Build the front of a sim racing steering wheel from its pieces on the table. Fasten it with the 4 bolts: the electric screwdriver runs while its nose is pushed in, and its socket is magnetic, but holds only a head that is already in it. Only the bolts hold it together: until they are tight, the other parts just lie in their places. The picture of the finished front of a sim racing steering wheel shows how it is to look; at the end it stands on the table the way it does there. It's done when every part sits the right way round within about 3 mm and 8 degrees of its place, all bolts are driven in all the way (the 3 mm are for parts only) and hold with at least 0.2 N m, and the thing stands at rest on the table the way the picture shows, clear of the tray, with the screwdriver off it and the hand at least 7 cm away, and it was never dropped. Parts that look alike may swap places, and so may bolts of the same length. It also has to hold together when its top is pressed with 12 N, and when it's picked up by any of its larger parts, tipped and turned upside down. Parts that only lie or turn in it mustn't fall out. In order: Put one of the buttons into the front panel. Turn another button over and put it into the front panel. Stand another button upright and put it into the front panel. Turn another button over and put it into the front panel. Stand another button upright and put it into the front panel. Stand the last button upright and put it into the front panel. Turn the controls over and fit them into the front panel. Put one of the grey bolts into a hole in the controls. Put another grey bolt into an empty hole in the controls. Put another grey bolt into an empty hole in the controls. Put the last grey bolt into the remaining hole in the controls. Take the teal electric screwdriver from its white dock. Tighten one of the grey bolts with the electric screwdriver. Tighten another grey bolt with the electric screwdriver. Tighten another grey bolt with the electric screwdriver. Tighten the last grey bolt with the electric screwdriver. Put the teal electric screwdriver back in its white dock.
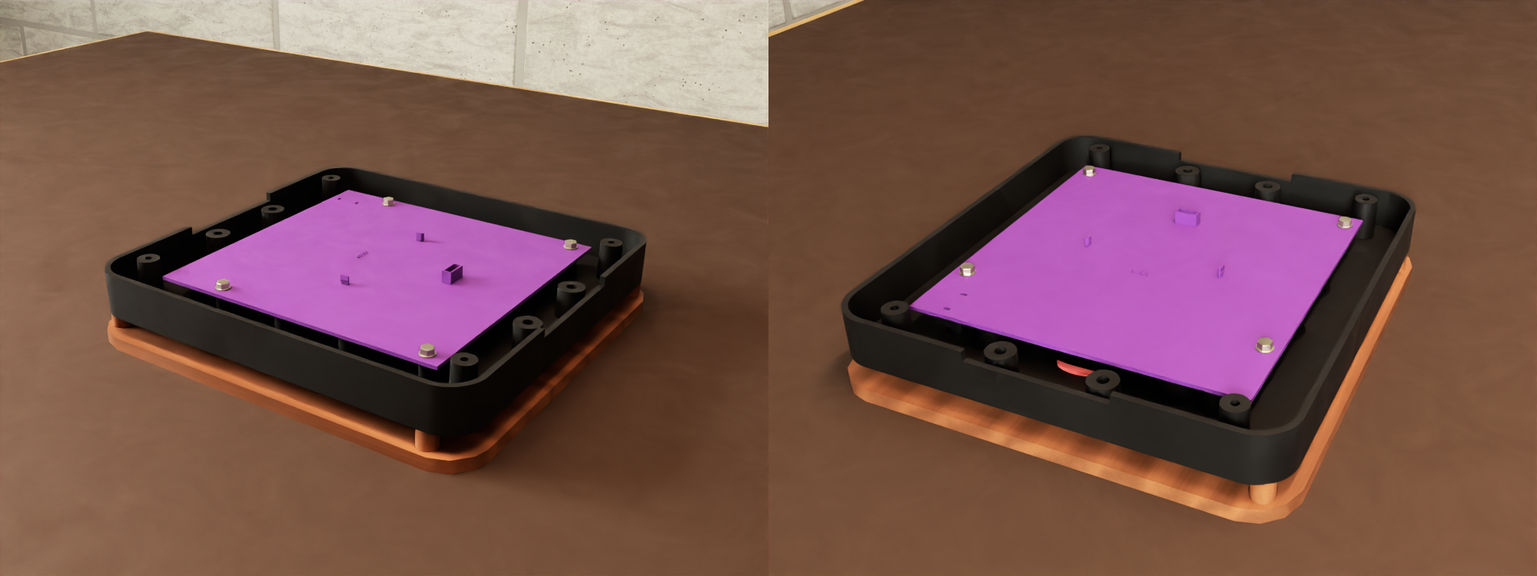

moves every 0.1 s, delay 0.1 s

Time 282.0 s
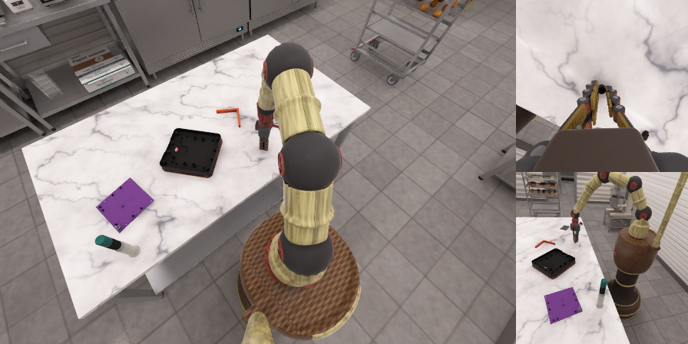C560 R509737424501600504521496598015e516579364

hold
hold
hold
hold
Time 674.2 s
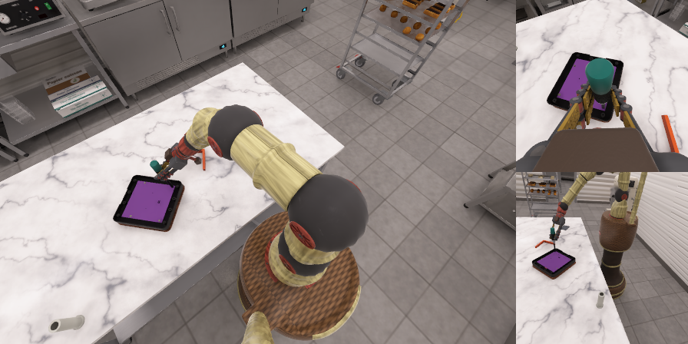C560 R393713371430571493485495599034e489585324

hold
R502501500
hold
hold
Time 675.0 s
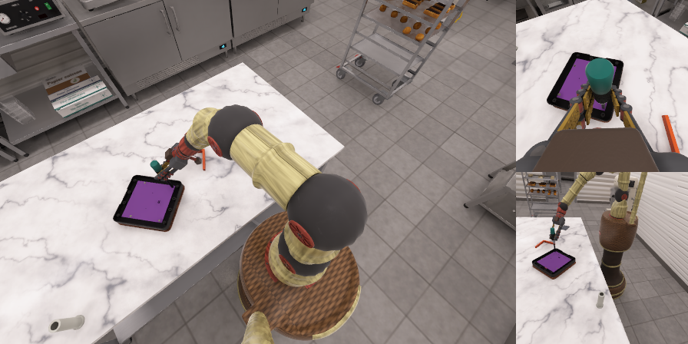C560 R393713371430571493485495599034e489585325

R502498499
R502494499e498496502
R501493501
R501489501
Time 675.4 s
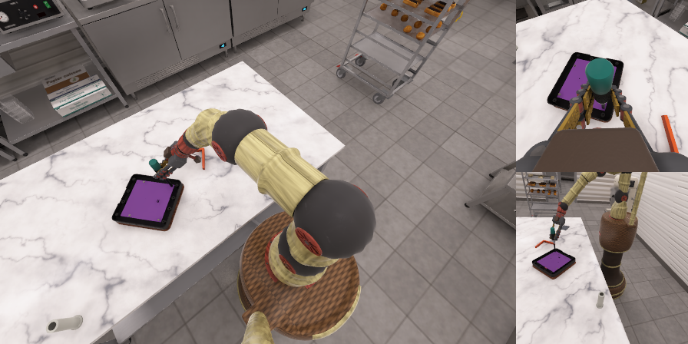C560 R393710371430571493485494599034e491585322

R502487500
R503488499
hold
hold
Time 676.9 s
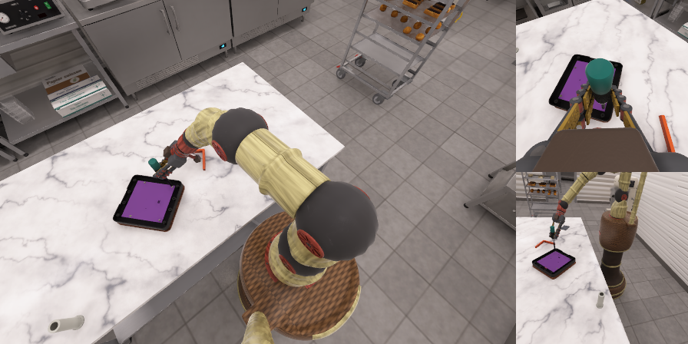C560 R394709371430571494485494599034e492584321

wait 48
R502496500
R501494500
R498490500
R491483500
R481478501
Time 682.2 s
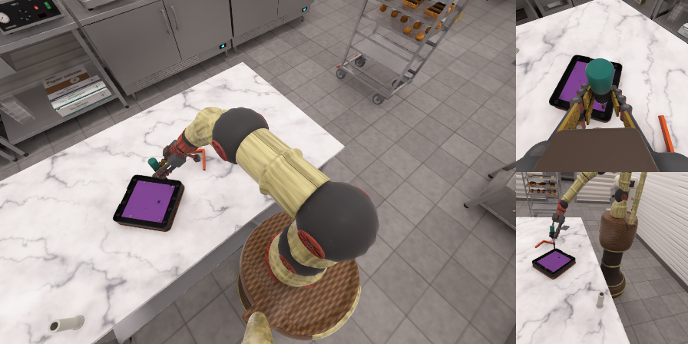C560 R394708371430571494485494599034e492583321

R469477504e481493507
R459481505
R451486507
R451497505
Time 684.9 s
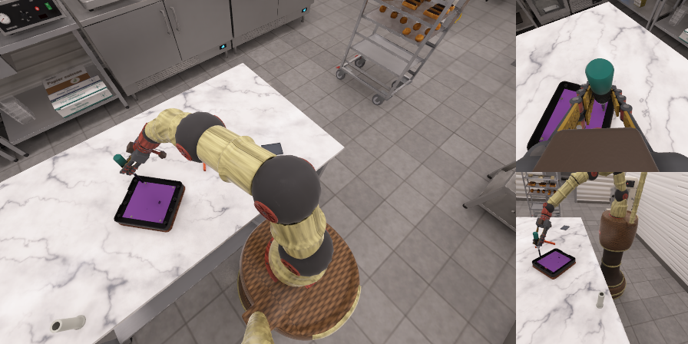C560 R357710376430572493486495599034e470594329

R504505503
R503504501499500499500
R503503500
R502500499
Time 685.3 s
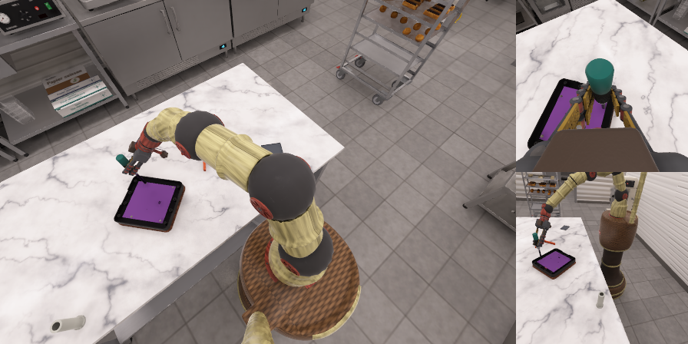C560 R358713377432573491485499599034e470595331

R502500499
hold
hold
hold
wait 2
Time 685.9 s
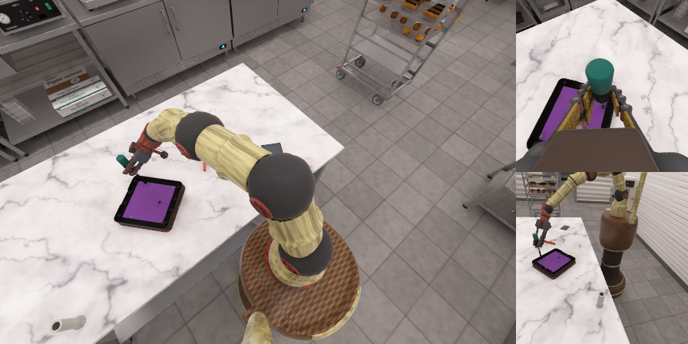C560 R358713377432573491485498599034e469596331

R502499499
R502500499501500501500
R503501498
R503502498502500501500
R503501497502499501500
R503501497502500501500
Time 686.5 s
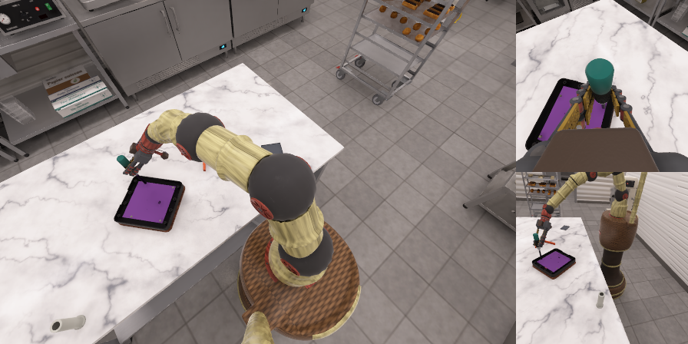C560 R358714377431572492486497599034e469597331

R504501498502500502500
R503502498501500501500
hold
hold
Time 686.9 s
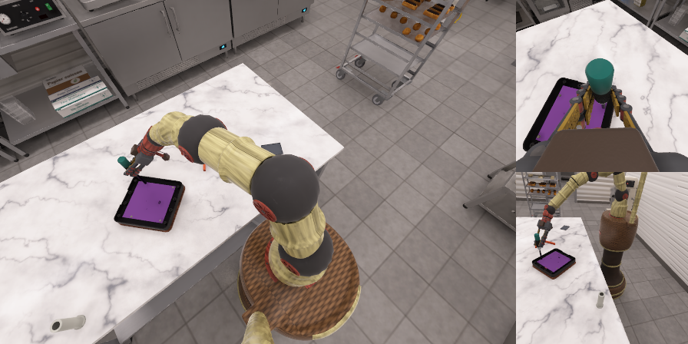C560 R359714376430571494486495599034e470597330

R502502499
hold
R502502499
hold
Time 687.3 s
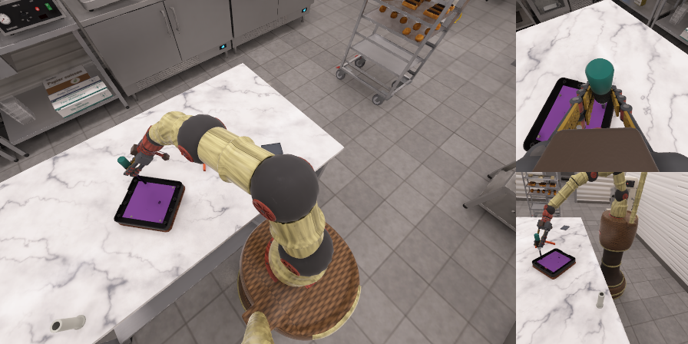C560 R359714376430571493485495599034e470597330

hold
hold
hold
hold
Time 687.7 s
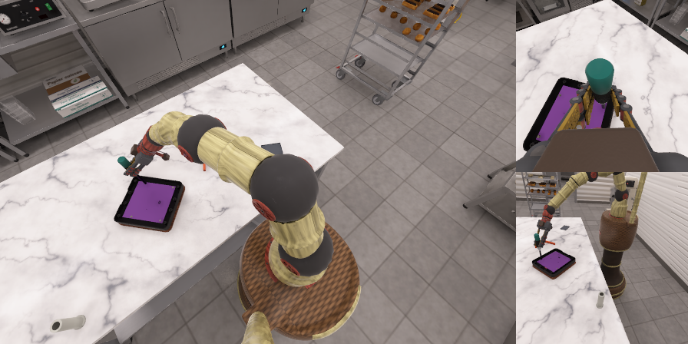C560 R359714376430571493485495599034e470597330

hold
R502502499
hold
hold
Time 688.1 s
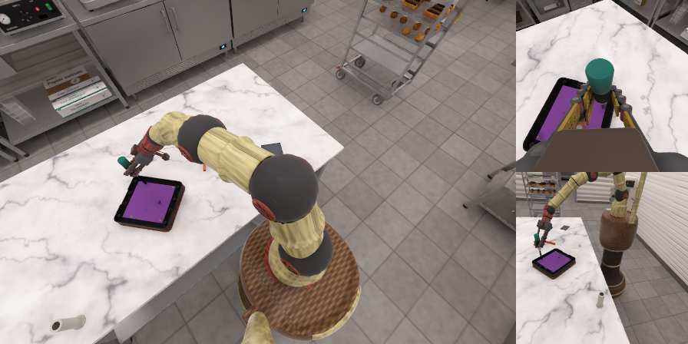C560 R359714376430571493485495599034e470597330

hold
hold
R502502499
hold
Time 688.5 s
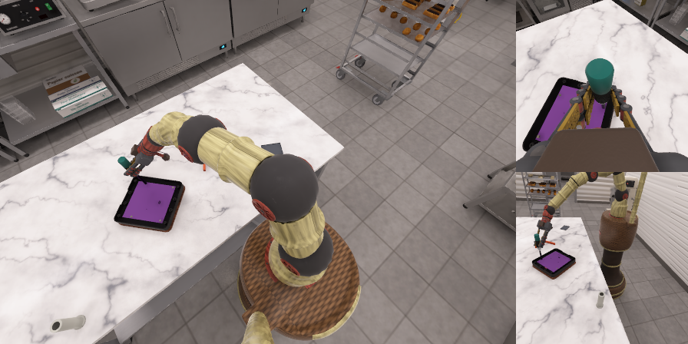C560 R359714376430571493485495599034e470597330

hold
hold
R502502499
hold
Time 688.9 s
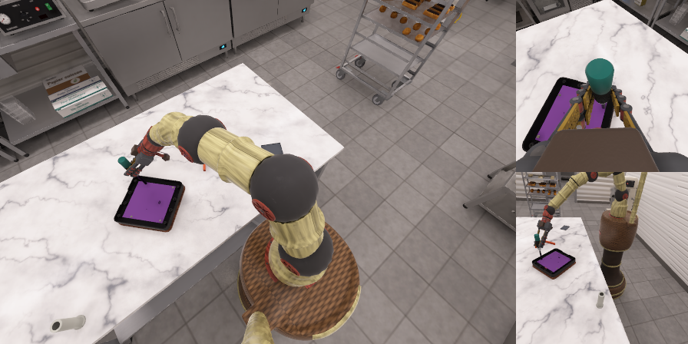C560 R359715376430571493485495599034e470597330

hold
hold
hold
hold
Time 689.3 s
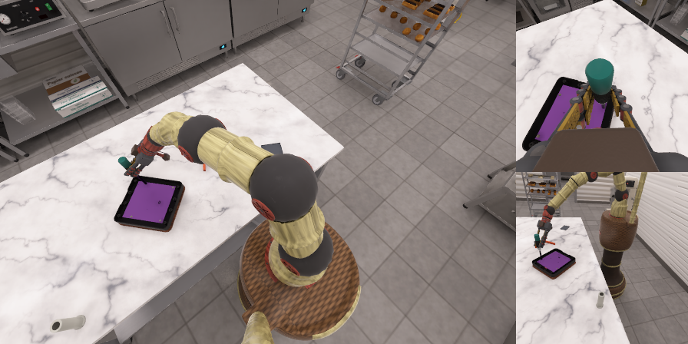C560 R359715376430571493485495599034e470597330

hold
hold
hold
Re501515498
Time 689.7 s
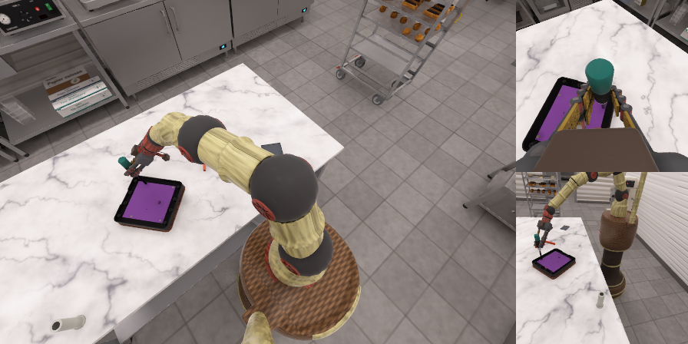C560 R359715376430571493485495599034e470597330

hold
R502500499
R502495499
R501494500
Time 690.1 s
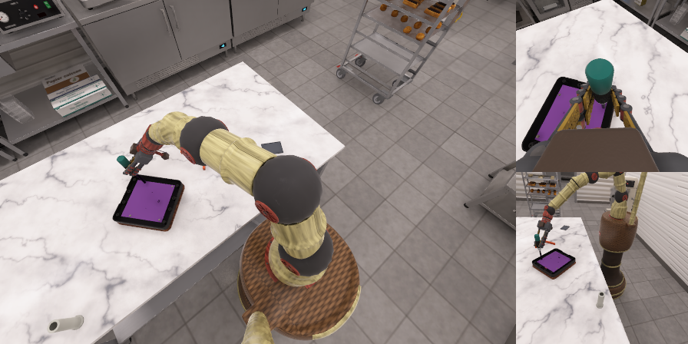C560 R359712376430571493485495599034e472597329

R500492499
R501489500
R500487500
R501489501
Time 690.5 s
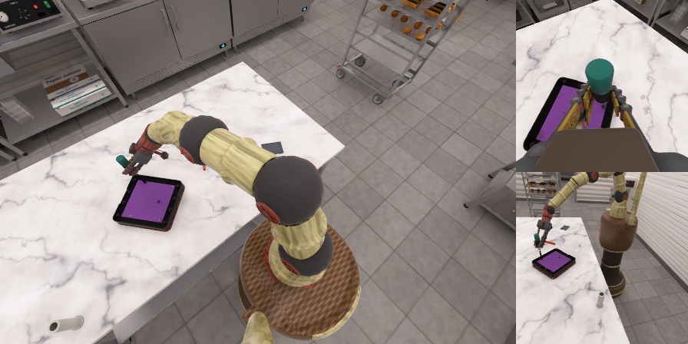C560 R359711375431572494485495599034e472595327

hold
hold
hold
hold
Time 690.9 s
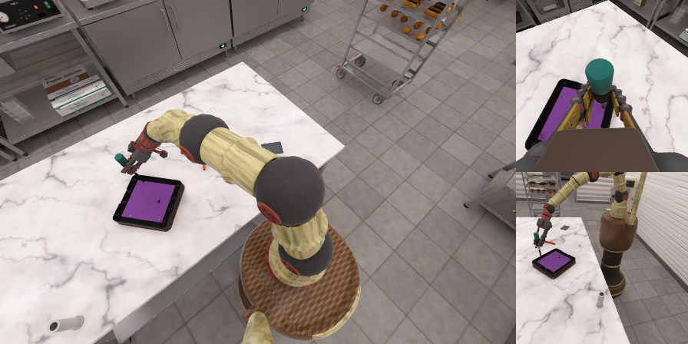C560 R359709376430571493485495599034e472595328

hold
hold
hold
hold
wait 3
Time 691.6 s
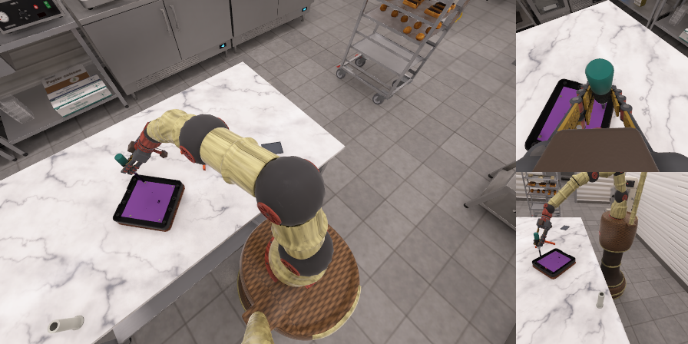C560 R359709376430571494485495599034e472595328

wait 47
R502495499
R502492499
R505485494500498500500
R509477487500495500500
R516472477500491499500
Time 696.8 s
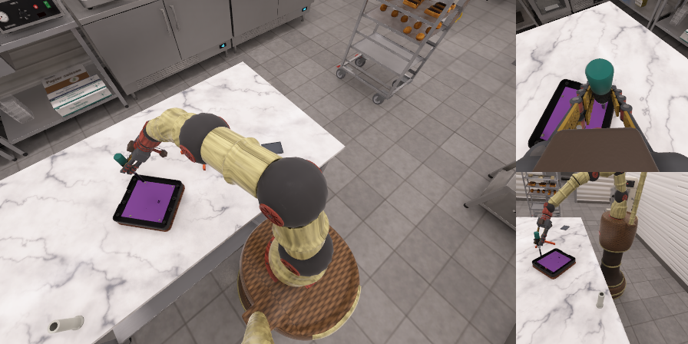C560 R359707375430571493485495599034e473593327

R523472467500488498500
R529477460500486499500
R531483455500484499500
R533492452500483499500
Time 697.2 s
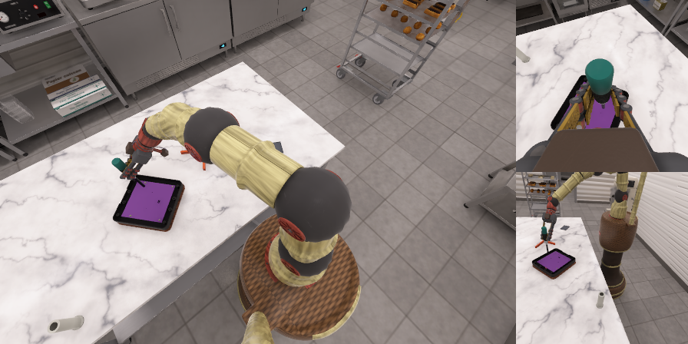C560 R368697361433572482468494595034e479584322

R531497450499484500500
R530504452498484500500
R529511455498484501500
R525517463499486501500
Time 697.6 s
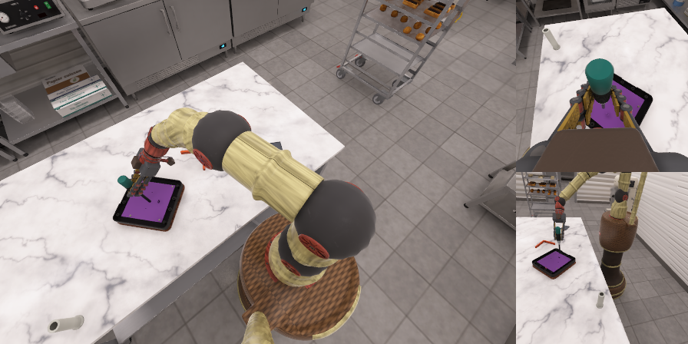C560 R380697343439572468449494586034e485579316

R520521472499490501500
R513518483499493501500
R507512492
R503504499
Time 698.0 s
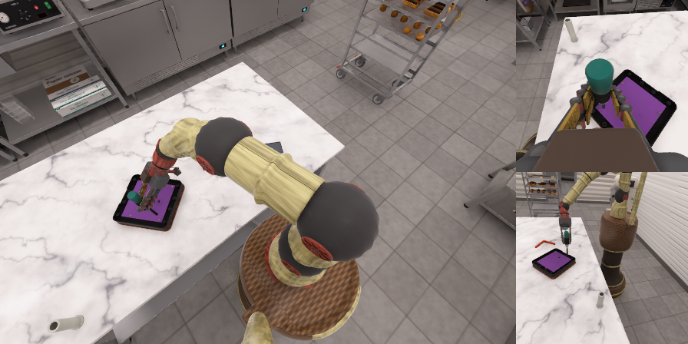C560 R386705333442571460438494578034e485582314

hold
R502498500500500500500
hold
hold
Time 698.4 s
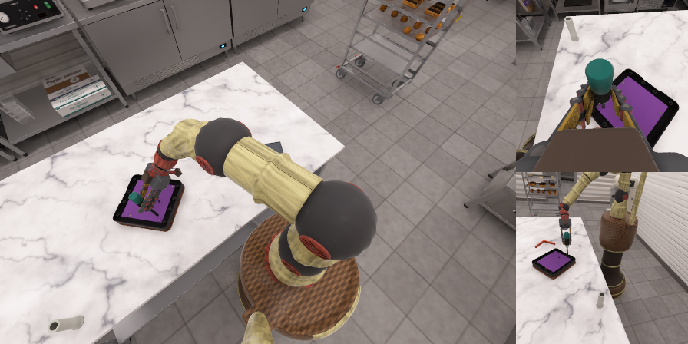C560 R386707332443571459438495578034e485583315

hold
R502497500
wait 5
R502498497
R503499494
R503501491
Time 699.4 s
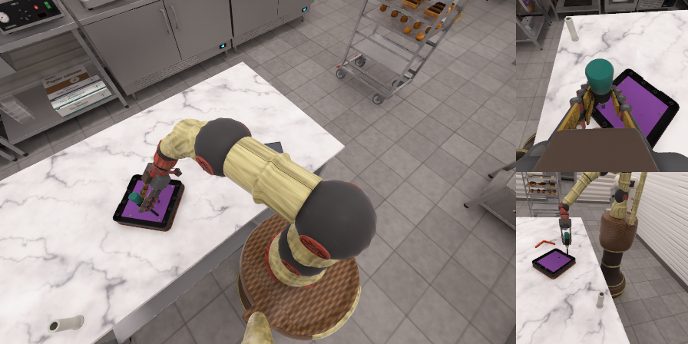C560 R386707332443571459438495578034e485583315

R504503490499500499500
R504504492e492500504
R503504496
R501503499
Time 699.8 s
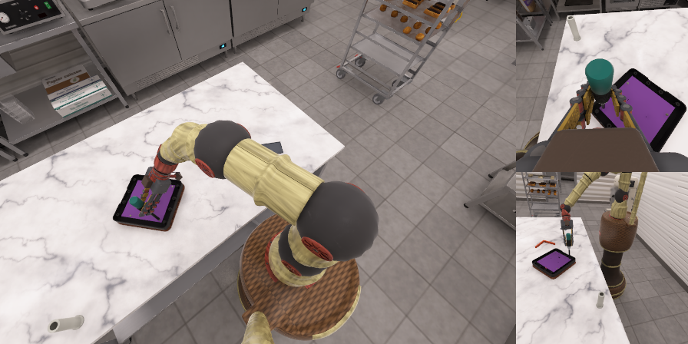C560 R387709329443571459438496578034e484584314

R502505499e493504505
R502502499
hold
R501502500
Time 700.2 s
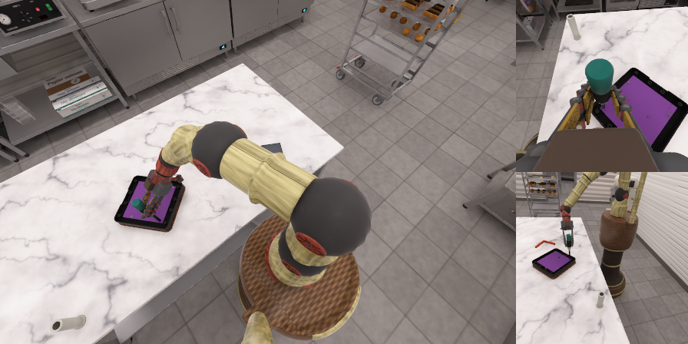C560 R387713328443571459438496578034e482586315

hold
hold
hold
R502499499
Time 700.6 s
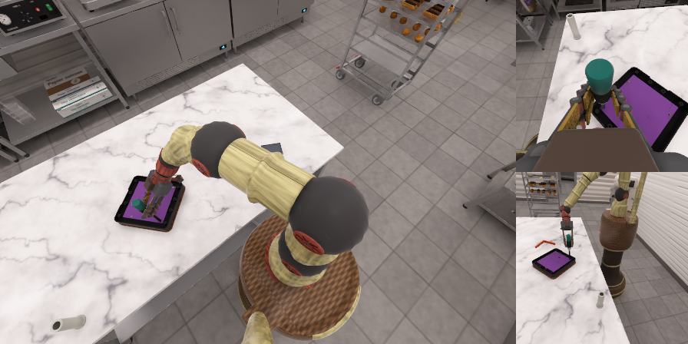C560 R387714329444572458438497578034e482586315

hold
R501500499
R501501500
hold
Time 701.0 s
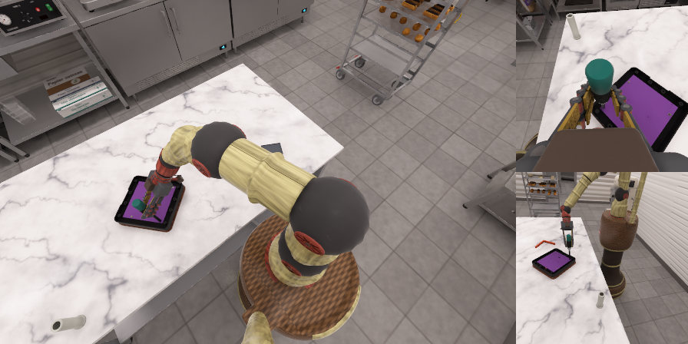C560 R387714329444571459438496578034e482586315

R502501499
R503501499501500501500
R503501498
R502501499501500501500
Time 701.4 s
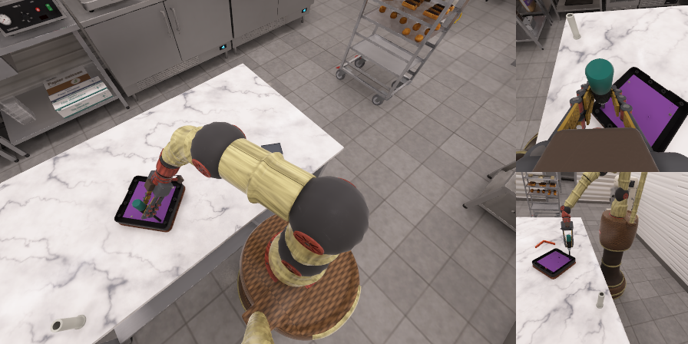C560 R387714328443571459438496578034e482586315

hold
hold
hold
R502501499
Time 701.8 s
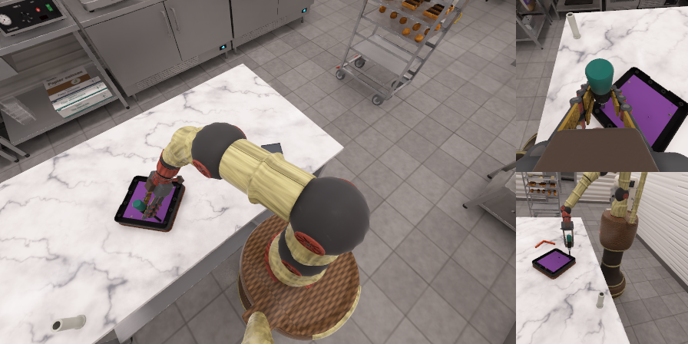C560 R387714328443571459438495578034e482586315

hold
hold
R501501500
hold
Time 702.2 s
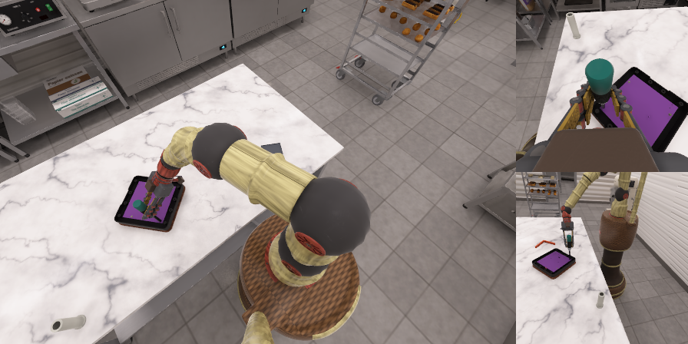C560 R387715328443571459438495578034e482586315

hold
hold
hold
R502501499
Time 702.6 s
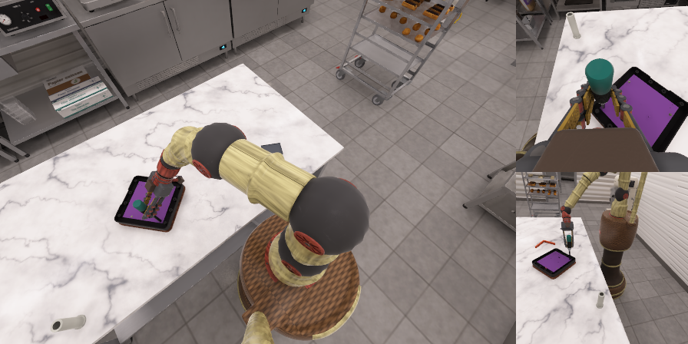C560 R387715328443571459438495578034e482587315

hold
hold
hold
R501501500
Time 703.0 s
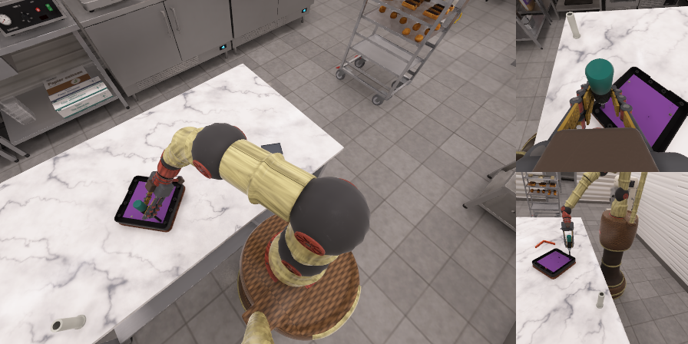C560 R387715328443571459438495578034e482587315

hold
hold
hold
R502501499
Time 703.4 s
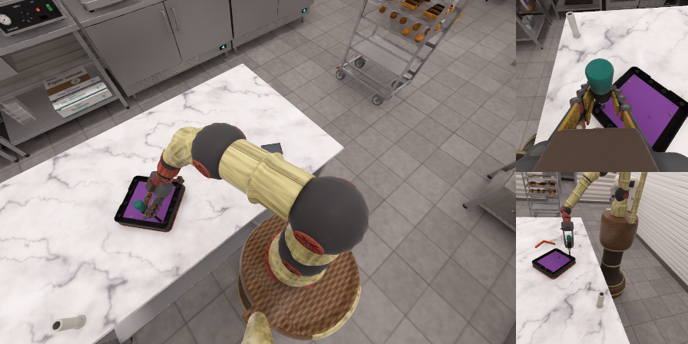C560 R387715328443571459438495578034e482587315

hold
hold
R501501500
hold
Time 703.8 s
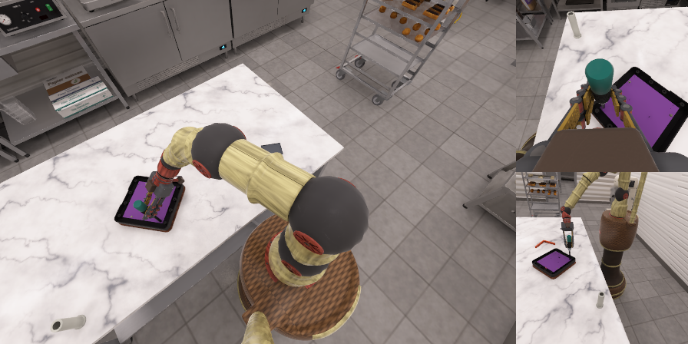C560 R387715328443571459437495578034e482587315

hold
hold
hold
hold
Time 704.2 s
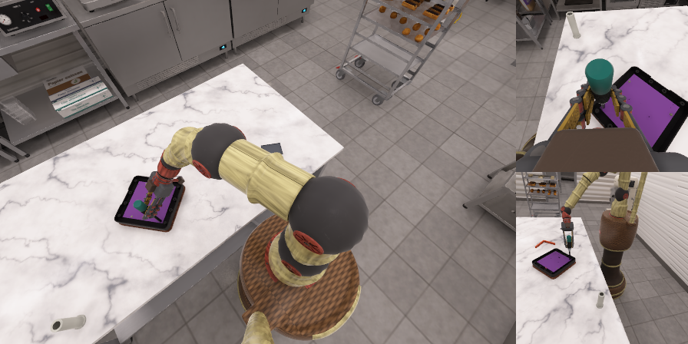C560 R387716328443571459438495578034e482587316

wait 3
R501499499
R501497499
R502495499
R502493499
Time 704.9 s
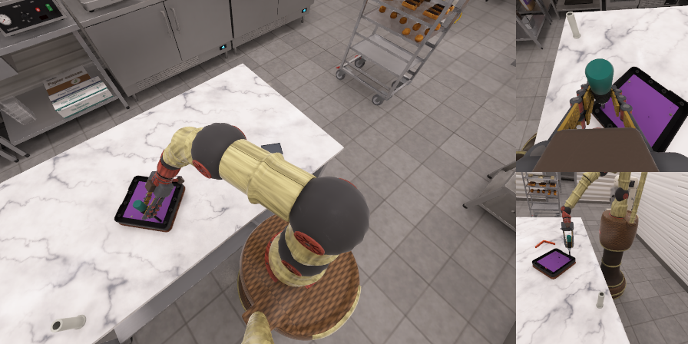C560 R387715328443571459438495578034e482587315

R502490499
R501486499
hold
R502491499
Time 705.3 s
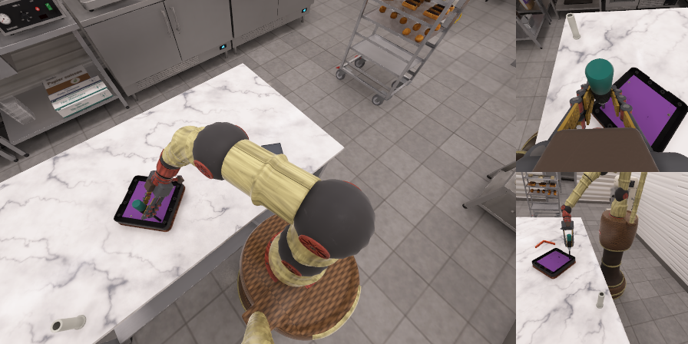C560 R388713328443572460438494578034e484585314

R502496500
hold
hold
hold
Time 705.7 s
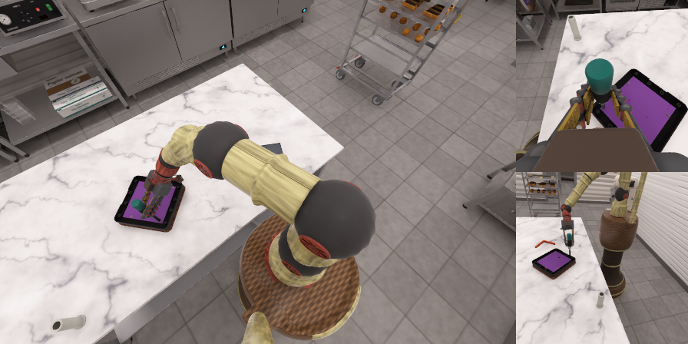C560 R387712328443571459438495578034e484584314

hold
hold
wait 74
R502497500
R502495500
